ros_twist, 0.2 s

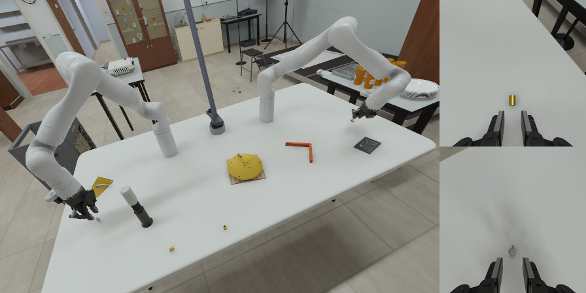R 378 -709 80, 0 0 -100, -91 41 0, 26. L 395 713 65, -51 22 -83, 39 92 1, 22. Camera 1062 -295 749, -75 20 -63, 36 92 -14

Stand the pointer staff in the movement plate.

right_twist: {linear: {x: -0.001, y: -0.004, z: -0.049}, angular: {x: 0.01, y: 0.00, z: -0.33}}
right_gripper: {position: 0.026}
left_twist: {linear: {x: 0.000, y: 0.000, z: 0.000}, angular: {x: 0.00, y: 0.00, z: 0.00}}
left_gripper: {position: 0.022}
